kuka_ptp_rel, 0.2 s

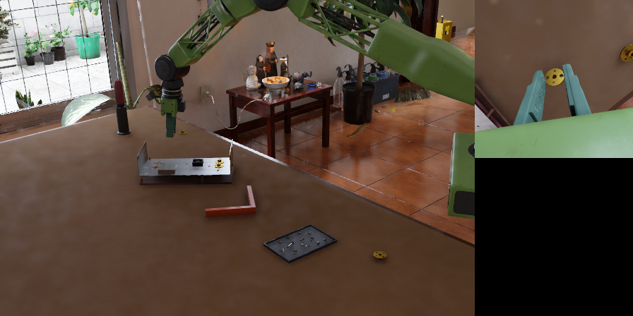R joints 9 61 68 4 44 154, 1083 -157 42, 10 3 -99, 24 -97 -1, 28. Torso joints 632. Base. Camera 209 1467 725, 33 -86 -39, -94 -35 -4

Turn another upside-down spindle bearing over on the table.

PTP_REL {A1 -0.67, A2 1.83, A3 -4.37, A4 -3.75, A5 9.38, A6 3.12}
GRIP(27.5)
